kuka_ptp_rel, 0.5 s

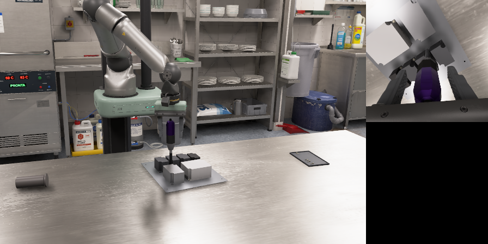R joints 29 50 54 112 -53 49 -102, 504 103 156, -1 2 -100, -40 -92 -1, 62. Torso joints 582. Base. Camera 1755 -285 595, -90 31 -29, 32 95 2

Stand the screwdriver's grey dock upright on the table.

PTP_REL {A1 5.21, A2 -5.81, A3 8.24, A4 -2.16, A5 7.73, A6 8.01, A7 -5.39}
